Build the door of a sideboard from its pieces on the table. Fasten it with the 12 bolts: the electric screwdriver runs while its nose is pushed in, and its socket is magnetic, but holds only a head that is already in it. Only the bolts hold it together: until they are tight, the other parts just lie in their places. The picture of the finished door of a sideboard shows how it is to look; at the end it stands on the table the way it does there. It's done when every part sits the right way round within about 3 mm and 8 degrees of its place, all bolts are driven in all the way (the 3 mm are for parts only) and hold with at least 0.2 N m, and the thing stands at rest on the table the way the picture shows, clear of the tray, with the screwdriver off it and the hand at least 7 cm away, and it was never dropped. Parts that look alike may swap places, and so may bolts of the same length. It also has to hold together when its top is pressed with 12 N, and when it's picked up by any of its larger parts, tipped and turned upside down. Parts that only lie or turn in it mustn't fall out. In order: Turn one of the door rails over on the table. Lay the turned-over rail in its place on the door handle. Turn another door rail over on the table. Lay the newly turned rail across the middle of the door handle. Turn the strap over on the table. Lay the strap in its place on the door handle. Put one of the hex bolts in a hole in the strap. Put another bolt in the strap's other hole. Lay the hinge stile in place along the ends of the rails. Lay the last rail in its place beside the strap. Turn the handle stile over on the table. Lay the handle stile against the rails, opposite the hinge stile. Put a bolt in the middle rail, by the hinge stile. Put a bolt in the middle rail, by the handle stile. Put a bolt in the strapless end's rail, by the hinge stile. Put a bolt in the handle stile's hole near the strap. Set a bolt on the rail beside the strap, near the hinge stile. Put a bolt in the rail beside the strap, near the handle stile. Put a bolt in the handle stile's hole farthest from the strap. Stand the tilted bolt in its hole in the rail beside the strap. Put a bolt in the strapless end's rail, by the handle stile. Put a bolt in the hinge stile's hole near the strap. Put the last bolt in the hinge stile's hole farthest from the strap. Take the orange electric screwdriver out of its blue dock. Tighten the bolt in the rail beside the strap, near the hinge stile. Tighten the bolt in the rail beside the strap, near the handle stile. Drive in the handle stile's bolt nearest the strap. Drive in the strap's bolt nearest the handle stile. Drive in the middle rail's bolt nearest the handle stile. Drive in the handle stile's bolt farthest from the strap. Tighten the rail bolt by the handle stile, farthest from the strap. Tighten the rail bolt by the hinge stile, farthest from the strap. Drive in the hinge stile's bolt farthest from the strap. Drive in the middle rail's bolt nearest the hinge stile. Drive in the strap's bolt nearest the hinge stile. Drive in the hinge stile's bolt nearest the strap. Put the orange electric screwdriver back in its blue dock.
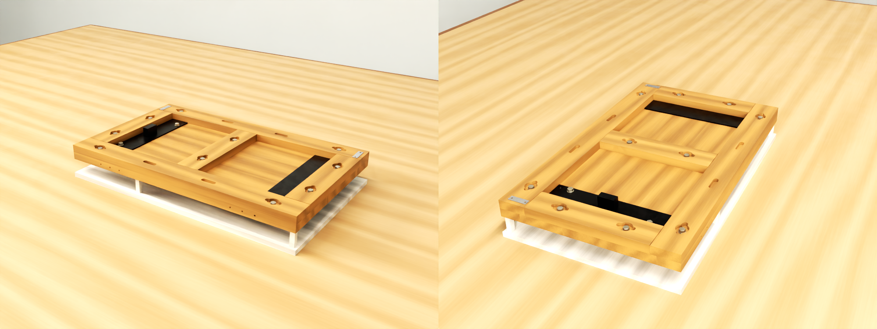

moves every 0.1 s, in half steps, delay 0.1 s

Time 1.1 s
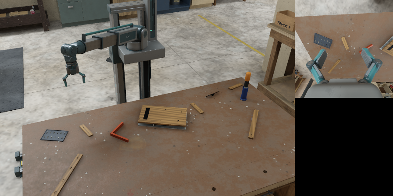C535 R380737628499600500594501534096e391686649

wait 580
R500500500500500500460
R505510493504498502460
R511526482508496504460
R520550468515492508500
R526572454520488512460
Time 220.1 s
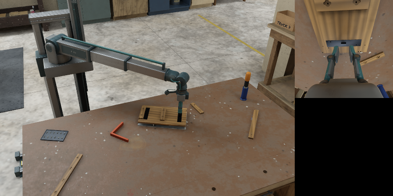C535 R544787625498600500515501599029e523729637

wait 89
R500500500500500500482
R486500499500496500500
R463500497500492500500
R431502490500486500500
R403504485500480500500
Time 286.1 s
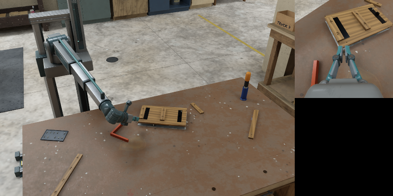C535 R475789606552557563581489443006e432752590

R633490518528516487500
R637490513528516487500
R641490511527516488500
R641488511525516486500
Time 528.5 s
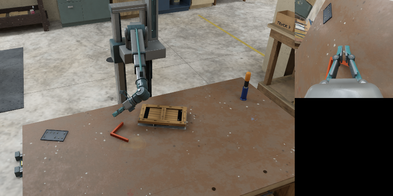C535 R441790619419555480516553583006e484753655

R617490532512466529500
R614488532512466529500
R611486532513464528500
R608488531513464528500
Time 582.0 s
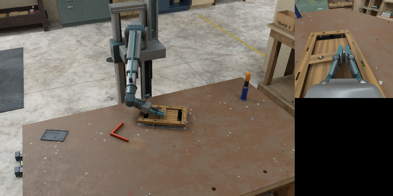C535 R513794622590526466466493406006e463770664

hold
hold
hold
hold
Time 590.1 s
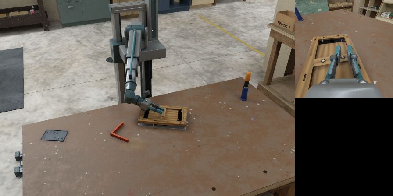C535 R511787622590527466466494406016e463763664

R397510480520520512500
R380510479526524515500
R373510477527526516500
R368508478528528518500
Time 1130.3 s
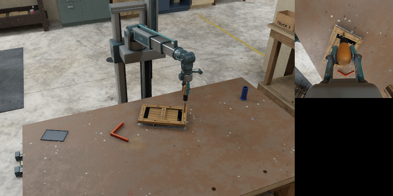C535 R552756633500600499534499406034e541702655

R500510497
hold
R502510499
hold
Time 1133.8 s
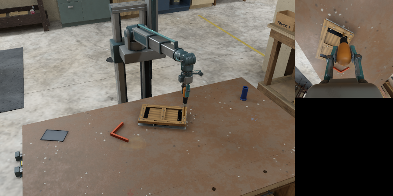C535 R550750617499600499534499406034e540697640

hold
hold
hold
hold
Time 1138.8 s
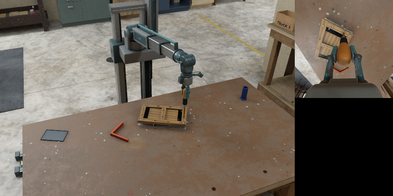C535 R549751616500600499534499406034e539698639

R499508498500500500500
R499506498
R500506500
R500508500
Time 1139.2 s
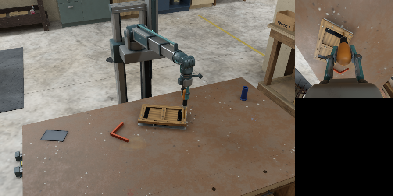C535 R549753616500600499534499406034e539699638

R500510500
R500512500
R500512500
R500514500
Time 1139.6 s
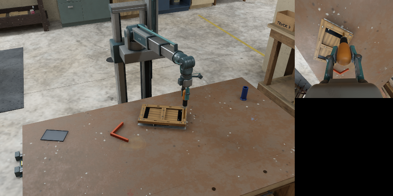C535 R549754616501600499534499406034e539701638

hold
hold
hold
hold
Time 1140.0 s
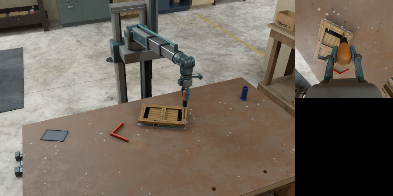C535 R549755616501600499534499406034e539701638

hold
R500510500
hold
hold
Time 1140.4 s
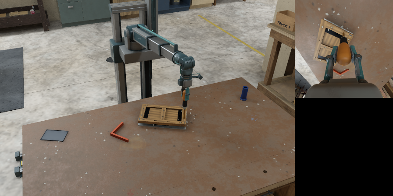C535 R549755616501600499534499406034e539701638

hold
hold
hold
hold
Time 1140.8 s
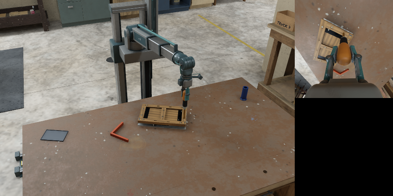C535 R549755616501600499534499406034e539701638

hold
R502508499
hold
hold
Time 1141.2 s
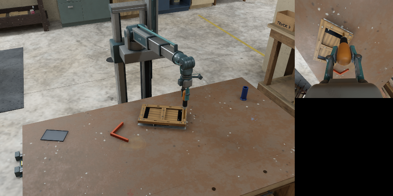C535 R550755616500600499534499406034e539701638

hold
hold
R500508500
hold
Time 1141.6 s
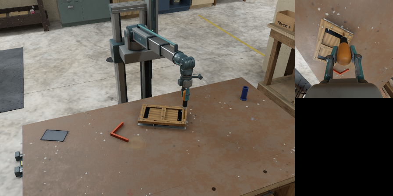C535 R550755616500600499534499406034e539701638

hold
hold
R500508500
R500510500
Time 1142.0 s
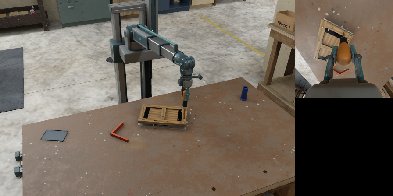C535 R550755616500600499534499406034e539701638

hold
hold
hold
R499510498
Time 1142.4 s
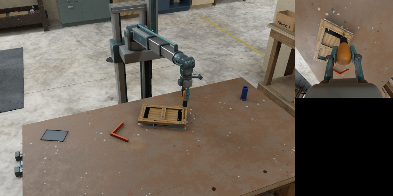C535 R550755616500600499534499406034e539701638

hold
hold
R500508500
hold
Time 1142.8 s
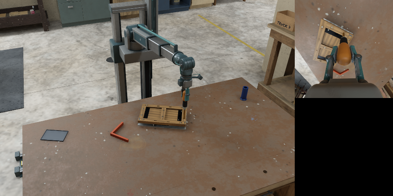C535 R549755616501600499534499406034e539702638

hold
hold
hold
R502510499
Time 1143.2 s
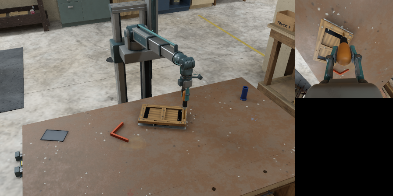C535 R549755616501600499534499406034e539702638

hold
hold
hold
hold
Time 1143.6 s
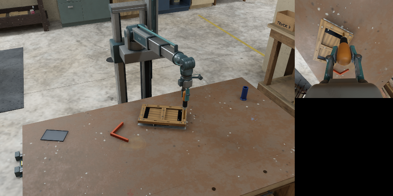C535 R550756616500600499534499406034e539702638

R500508500
hold
R500510500
hold
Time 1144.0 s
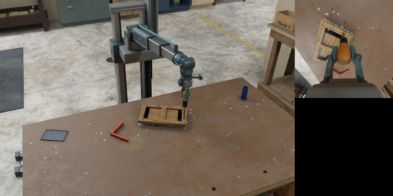C535 R550756616500600499535499406034e539702638

hold
hold
hold
hold
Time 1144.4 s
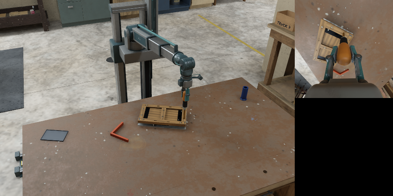C535 R550756616500600499535499406034e539702638

hold
hold
hold
hold
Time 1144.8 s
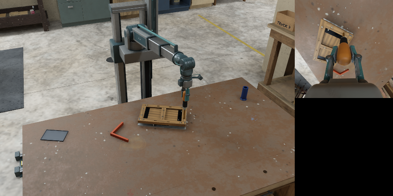C535 R550756616500600499535499406034e539702638

hold
hold
hold
hold
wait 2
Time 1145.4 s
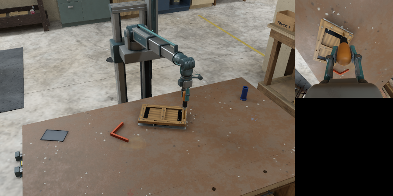C535 R550756616500600499534499406034e539702638

hold
hold
hold
hold
hold
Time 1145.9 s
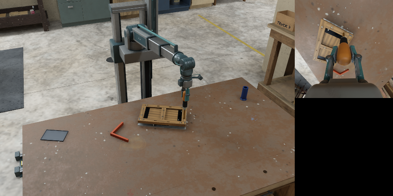C535 R550756616500600499534499406034e539702638

hold
hold
hold
hold
hold
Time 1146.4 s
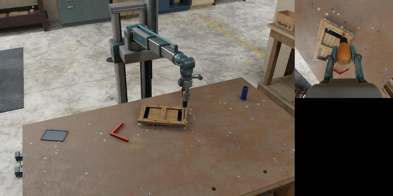C535 R550756616500600499534499406034e539702638

hold
hold
hold
hold
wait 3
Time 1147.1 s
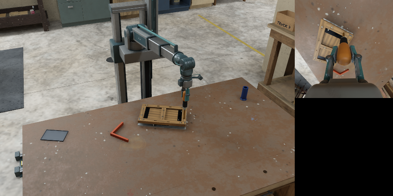C535 R550756616500600499534499406034e539702638

hold
hold
hold
hold
hold
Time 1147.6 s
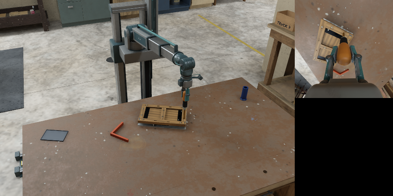C535 R550756616500600499534499406034e539702638

hold
hold
hold
hold
hold
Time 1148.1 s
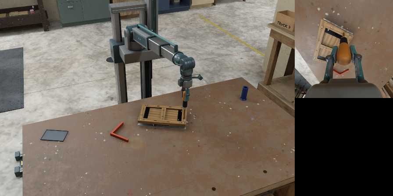C535 R550756616500600499534499406034e539702638

hold
hold
R500494500
R501470502
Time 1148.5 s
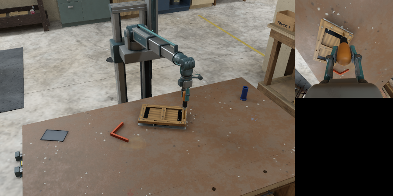C535 R550756616500600499534499406034e539702638

R497460497
R491464487
R481478471
R471494456
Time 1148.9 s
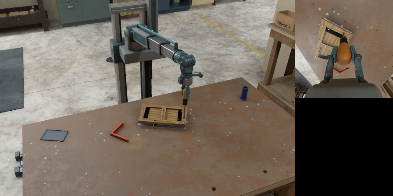C535 R549751615500600499534499406034e539698638

R467502449
R469504451
R477504464498500501500
R488502479
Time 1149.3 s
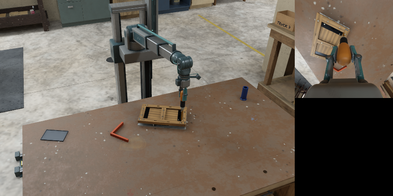C535 R544751607500600499534499406034e534697629

hold
hold
hold
hold
hold
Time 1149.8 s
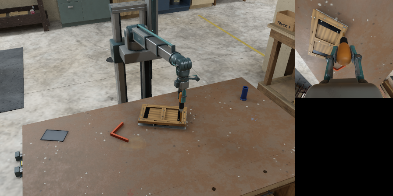C535 R543751605500600499534499406034e534698628

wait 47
R501500502502500499500
hold
R503504500
R502506499
R500506500
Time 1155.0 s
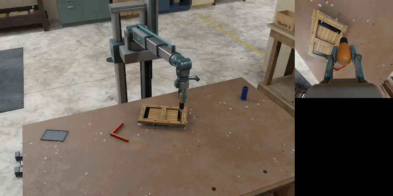C535 R543752605500600499534499406034e534698628

R500506500
R500506500
R501508502
R501508502
